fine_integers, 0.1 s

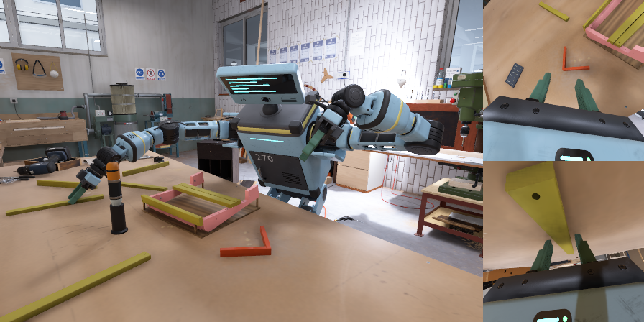R 798 -505 779, 66 -23 -71, 32 95 -1, 44. L 512 327 1008, 64 -30 -70, -74 -47 -47, 48. Base. Camera 1213 629 1153, -78 -58 -22, -60 80 0
79778,-50511,77868,3843,23358,-1663,4371,51171,32718,100818,-23354,15455,-11547,4784,0,0,0

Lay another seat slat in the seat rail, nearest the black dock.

79795,-50498,77869,3846,23358,-1663,371,51171,32719,100817,-23350,15455,-11548,4784,0,0,0
